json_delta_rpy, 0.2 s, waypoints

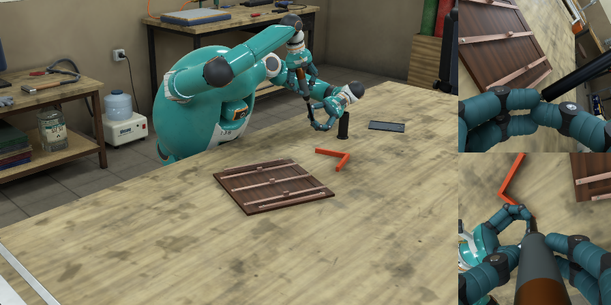R 451 39 288, 6 30 -95, -53 -80 -28, 20, tips 0 -19 145, 12 17 146, -12 19 147. L 455 87 144, -13 -92 -36, -66 -19 73, 0, tips 0 6 129, 12 -4 130, -12 -4 130. Base. Camera 1507 -1330 813, -66 63 -41, 69 72 -1

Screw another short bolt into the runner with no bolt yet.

{"right": {"position": {"x": -0.4, "y": 0.0, "z": 0.8}, "grip": 0.04, "thumb": {"thumb_x": 0.0, "thumb_y": 17.0, "thumb_z": -6.5}, "index": {"index_x": 0.0, "index_y": -13.0, "index_z": -4.3}, "middle": {"middle_x": 0.0, "middle_y": -15.7, "middle_z": -5.4}}, "left": {"position": {"x": -1.9, "y": 1.4, "z": 1.5}, "rotation": {"roll": 0.1, "pitch": 0.0, "yaw": 0.0}, "thumb": {"thumb_x": 0.0, "thumb_y": -1.0, "thumb_z": -0.6}, "index": {"index_x": 0.0, "index_y": 1.0, "index_z": -1.0}, "middle": {"middle_x": 0.0, "middle_y": 0.7, "middle_z": -0.5}}, "base": {"forward": -0.1, "left": 0.1, "turn_left": 0.0}}
